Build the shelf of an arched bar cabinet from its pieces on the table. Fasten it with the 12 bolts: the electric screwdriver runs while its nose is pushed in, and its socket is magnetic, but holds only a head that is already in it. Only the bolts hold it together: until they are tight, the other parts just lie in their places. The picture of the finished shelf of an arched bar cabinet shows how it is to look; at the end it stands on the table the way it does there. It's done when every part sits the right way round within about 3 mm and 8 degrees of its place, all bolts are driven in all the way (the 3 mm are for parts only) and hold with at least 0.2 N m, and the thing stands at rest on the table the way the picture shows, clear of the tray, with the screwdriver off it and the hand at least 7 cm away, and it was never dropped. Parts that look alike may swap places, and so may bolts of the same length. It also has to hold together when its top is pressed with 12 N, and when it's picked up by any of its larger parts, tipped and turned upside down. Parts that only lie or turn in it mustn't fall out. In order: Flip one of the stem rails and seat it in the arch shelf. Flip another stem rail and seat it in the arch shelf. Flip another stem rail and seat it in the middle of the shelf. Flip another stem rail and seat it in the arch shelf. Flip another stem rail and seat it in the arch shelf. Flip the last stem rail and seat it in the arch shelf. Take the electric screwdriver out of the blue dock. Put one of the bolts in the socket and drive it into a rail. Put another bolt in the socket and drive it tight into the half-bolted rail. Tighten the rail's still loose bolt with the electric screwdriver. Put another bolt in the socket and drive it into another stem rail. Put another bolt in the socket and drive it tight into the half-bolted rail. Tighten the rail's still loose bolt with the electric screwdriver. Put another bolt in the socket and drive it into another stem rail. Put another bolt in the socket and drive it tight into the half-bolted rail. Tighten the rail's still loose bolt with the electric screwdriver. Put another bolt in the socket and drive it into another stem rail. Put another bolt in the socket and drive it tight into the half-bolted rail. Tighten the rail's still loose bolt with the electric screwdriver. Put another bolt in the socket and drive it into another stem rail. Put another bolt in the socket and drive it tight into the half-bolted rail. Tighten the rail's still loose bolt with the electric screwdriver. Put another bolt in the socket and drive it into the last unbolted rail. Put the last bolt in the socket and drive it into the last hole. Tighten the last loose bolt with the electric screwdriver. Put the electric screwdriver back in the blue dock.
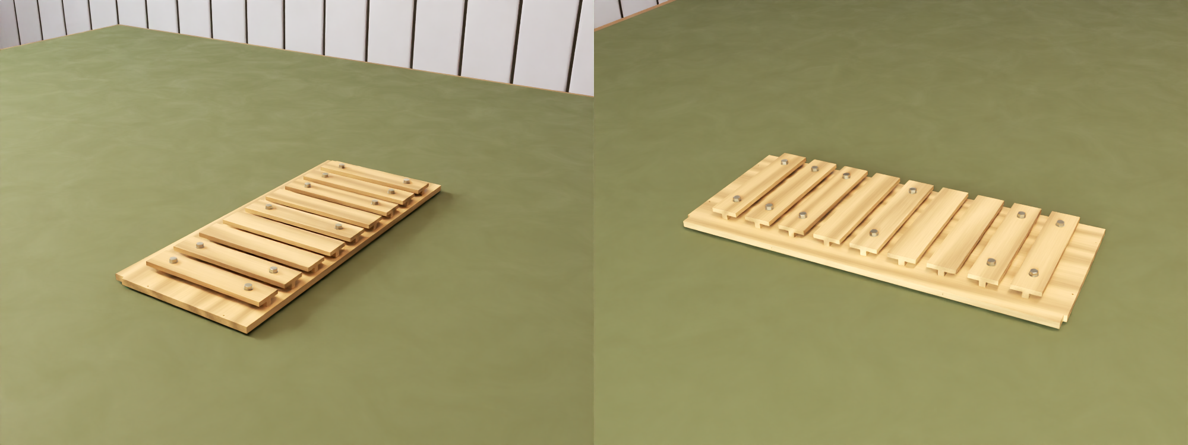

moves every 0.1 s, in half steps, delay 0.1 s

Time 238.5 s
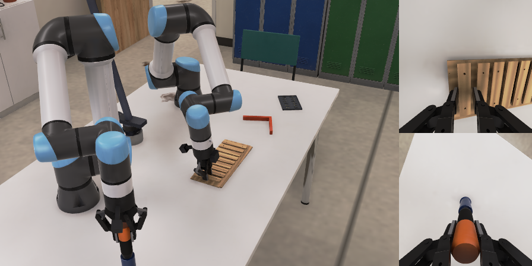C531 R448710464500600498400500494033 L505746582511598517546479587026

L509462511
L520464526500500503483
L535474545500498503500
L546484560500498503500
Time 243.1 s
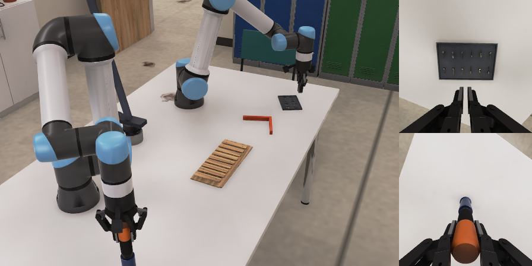C531 R448710464500600498400500494033 L621733736500600501497499600008

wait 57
L484504491
L465512479499502499500
L449522470499506499500
L440534465500506500500
L453536471501504501500
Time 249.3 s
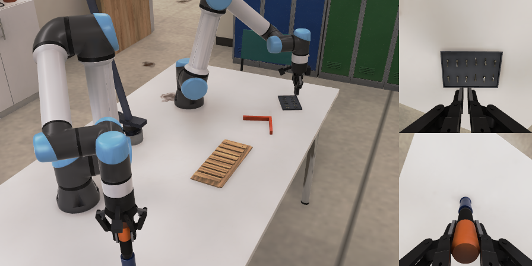C531 R448710464500600498400500494033 L614736732501600500499500600008

L475534486
L493522496500502500500
hold
R500500500 L500500500
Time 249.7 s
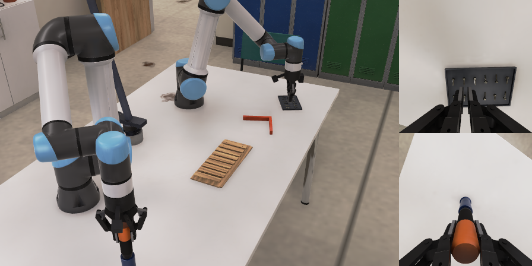C531 R448710464500600498400500494033 L607743728500600501501499600008

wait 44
L500502500
L501508499
L500516497
L500520497
